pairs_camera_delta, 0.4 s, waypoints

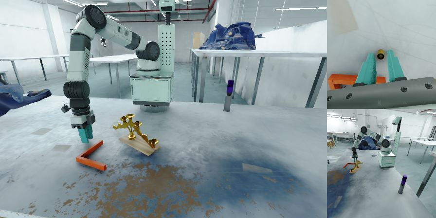R -343 131 709, 0 93 37, 11 -36 93, 26. Camera 401, 0 -93 -36

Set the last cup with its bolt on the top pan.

position x=+0 y=+1 z=+0 rotation rx=-0.2 ry=-0.2 rz=+0.4 grip=-3
